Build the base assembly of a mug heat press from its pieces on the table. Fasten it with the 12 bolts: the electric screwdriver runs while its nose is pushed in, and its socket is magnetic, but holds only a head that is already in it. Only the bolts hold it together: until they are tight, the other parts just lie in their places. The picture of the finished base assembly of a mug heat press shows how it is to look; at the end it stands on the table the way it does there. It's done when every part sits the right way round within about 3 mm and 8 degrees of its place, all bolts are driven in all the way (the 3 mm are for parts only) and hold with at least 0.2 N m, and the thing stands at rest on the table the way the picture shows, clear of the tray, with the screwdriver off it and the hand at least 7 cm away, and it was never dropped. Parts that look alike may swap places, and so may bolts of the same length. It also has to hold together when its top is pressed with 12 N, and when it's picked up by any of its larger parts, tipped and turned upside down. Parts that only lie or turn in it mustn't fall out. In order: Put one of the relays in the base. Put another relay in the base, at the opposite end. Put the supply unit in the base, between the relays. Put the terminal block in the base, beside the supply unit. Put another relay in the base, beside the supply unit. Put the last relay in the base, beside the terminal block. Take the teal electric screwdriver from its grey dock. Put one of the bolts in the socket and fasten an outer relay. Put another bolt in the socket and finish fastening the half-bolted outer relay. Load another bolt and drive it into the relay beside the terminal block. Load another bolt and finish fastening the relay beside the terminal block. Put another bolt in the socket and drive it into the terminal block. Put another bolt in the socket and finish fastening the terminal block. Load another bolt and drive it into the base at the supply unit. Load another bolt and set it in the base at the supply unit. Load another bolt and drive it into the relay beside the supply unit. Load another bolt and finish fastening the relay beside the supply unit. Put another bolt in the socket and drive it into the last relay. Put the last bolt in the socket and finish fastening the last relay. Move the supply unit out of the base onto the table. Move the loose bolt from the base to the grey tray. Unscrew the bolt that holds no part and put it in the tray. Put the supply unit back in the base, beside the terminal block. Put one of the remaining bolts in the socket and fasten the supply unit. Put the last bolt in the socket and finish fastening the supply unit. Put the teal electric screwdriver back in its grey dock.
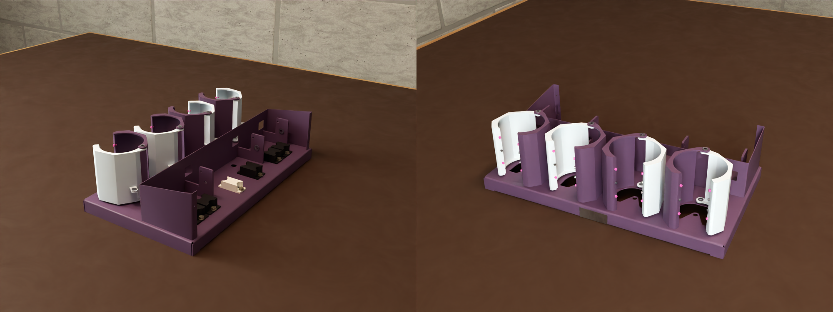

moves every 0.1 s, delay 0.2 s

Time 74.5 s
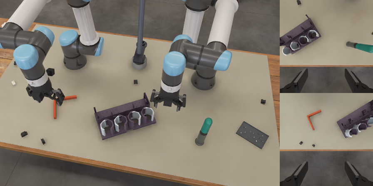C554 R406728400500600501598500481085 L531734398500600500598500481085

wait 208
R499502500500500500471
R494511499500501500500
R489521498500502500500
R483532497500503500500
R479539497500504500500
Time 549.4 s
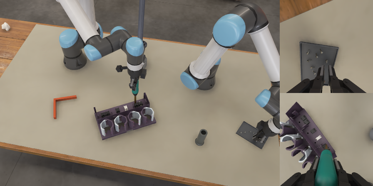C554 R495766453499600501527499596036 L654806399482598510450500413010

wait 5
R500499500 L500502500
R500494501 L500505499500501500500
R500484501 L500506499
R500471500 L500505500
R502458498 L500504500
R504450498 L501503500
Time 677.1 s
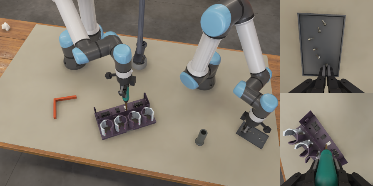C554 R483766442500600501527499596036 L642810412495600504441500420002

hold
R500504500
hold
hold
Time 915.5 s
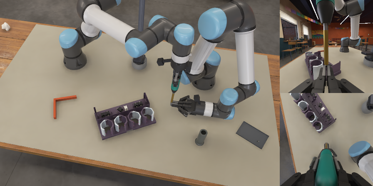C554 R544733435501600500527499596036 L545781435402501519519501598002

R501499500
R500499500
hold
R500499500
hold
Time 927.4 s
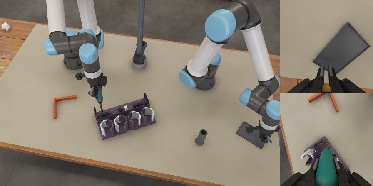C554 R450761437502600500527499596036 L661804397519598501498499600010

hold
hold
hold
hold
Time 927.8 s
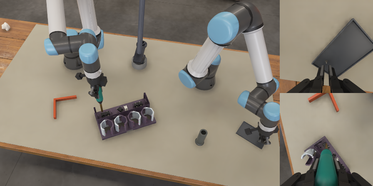C554 R450761437502600500527499596036 L661806397521598500498500600010

hold
hold
hold
hold
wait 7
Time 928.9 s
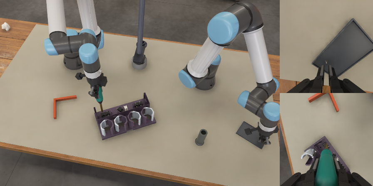C554 R450761437502600500527499596036 L661806397521598500498500600010

hold
hold
hold
hold
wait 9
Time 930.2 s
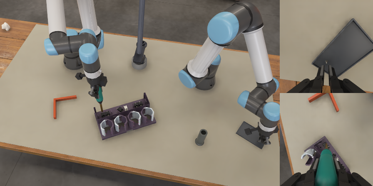C554 R450761437502600500527499596036 L661806397521598500498500600010

hold
hold
hold
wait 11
R500501500 L500502500500498500500
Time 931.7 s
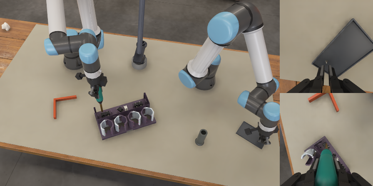C554 R450761437502600500527499596036 L661806397521598500498500600010

R500504500 L500505501500495500500
R500505500 L500506501
R500503500 L500505500
R500501500 L501504499
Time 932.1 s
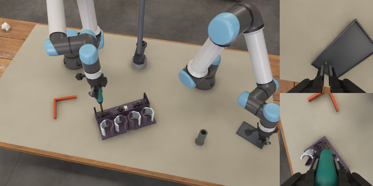C554 R450762437502600500527499596036 L661807397521598501493500600010

R501500500 L500503499
R501500499 L500502500
R499500498
hold
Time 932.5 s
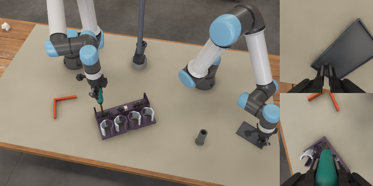C554 R450763437502600500527499596036 L661809397521598501493500600010

R498499501
R500499502
R501499502
R502499501
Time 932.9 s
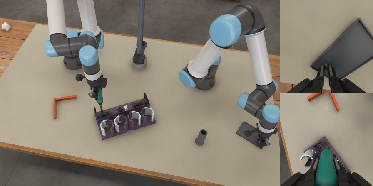C554 R449763437502600500527499596036 L661809397521598501493500600010

R501499499
hold
R498499499
R498499500
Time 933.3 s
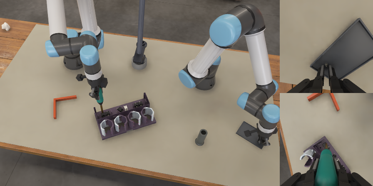C554 R450763437502600500527499596036 L661809397521598501493500600010

R499499501
R501499502
R502499501
R501499499
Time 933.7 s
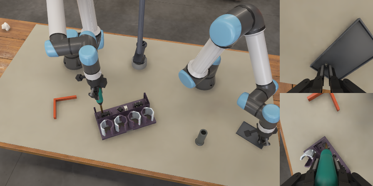C554 R449763437502600500527499596036 L661809397521598501493500600010

R500500498
hold
R499500500
hold
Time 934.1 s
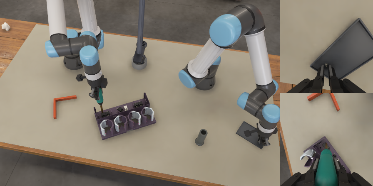C554 R450764436502600500527499596036 L661809397521598501493500600010

hold
hold
hold
hold
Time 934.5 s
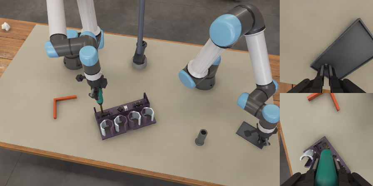C554 R449764437502600500527499596036 L661809397521598501493500600010

hold
hold
hold
hold
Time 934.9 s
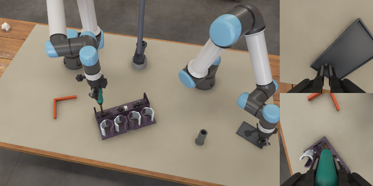C554 R449764437502600500527499596036 L661809397521598501493500600010

hold
hold
hold
hold
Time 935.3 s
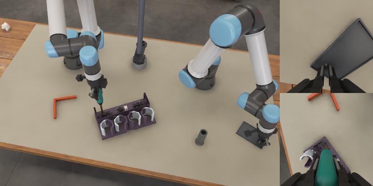C554 R449764437502600500527499596036 L661809397521598501493500600010

hold
hold
hold
hold
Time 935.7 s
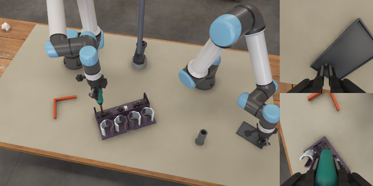C554 R449764437502600500527499596036 L661809397521598501493500600010

hold
hold
hold
hold
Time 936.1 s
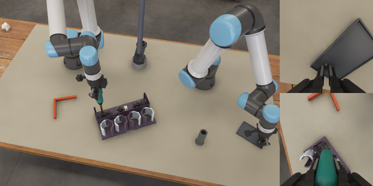C554 R449764437502600500527499596036 L661809397521598501493500600010

hold
hold
hold
hold
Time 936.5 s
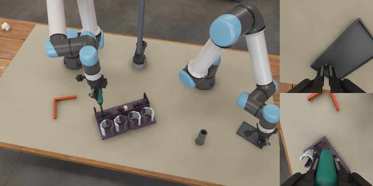C554 R449764437502600500527499596036 L661809397521598501493500600010

hold
hold
hold
hold
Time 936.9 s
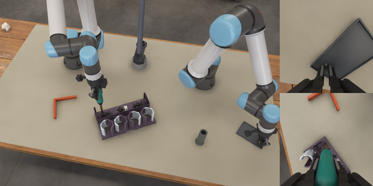C554 R449764437502600500527499596036 L661809397521598501493500600010

hold
hold
hold
hold
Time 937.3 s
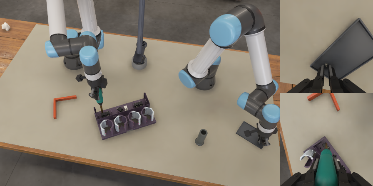C554 R449764437502600500527499596036 L661809397521598501493500600010

hold
hold
hold
hold
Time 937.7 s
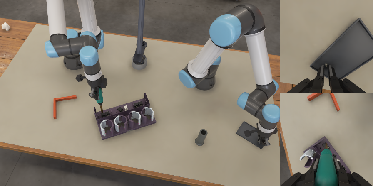C554 R449764437502600500527499596036 L661809397521598501493500600010

hold
hold
hold
hold
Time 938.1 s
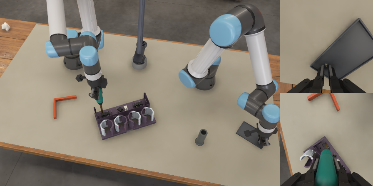C554 R449764437502600500527499596036 L661809397521598501493500600010

hold
hold
hold
hold
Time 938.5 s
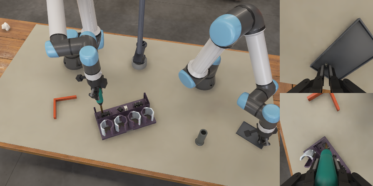C554 R449764437502600500527499596036 L661809397521598501493500600010

hold
hold
hold
hold
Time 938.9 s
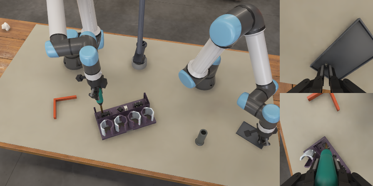C554 R449764437502600500527499596036 L661809397521598501493500600010

hold
hold
hold
hold
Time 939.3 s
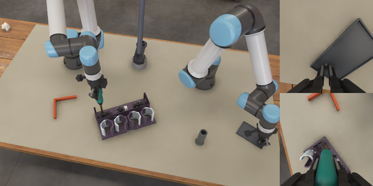C554 R449764437502600500527499596036 L661809397521598501493500600010

hold
hold
hold
hold
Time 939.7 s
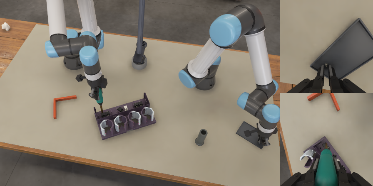C554 R449764437502600500527499596036 L661809397521598501493500600010

hold
hold
hold
hold
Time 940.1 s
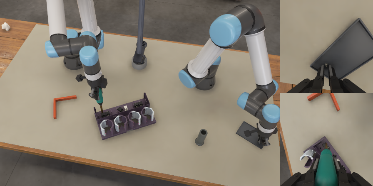C554 R449764437502600500527499596036 L661809397521598501493500600010

hold
hold
hold
hold
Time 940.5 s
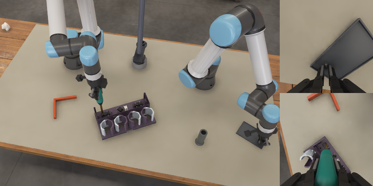C554 R449764437502600500527499596036 L661809397521598501493500600010

hold
hold
hold
hold
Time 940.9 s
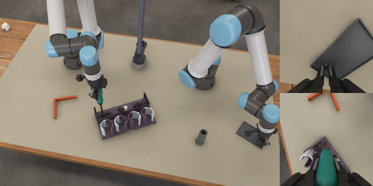C554 R449764437502600500527499596036 L661809397521598501493500600010

hold
hold
hold
hold
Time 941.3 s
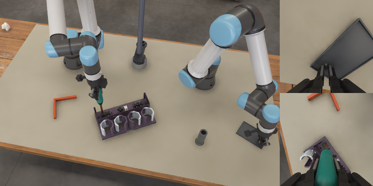C554 R449764437502600500527499596036 L661809397521598501493500600010

hold
hold
hold
hold
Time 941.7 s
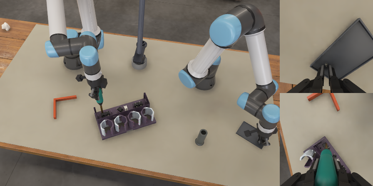C554 R449764437502600500527499596036 L661809397521598501493500600010

hold
hold
hold
hold
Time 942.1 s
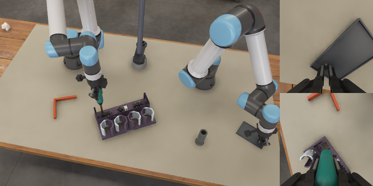C554 R449764437502600500527499596036 L661809397521598501493500600010

hold
hold
hold
hold
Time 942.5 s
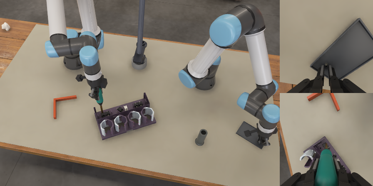C554 R449764437502600500527499596036 L661809397521598501493500600010

hold
hold
hold
hold
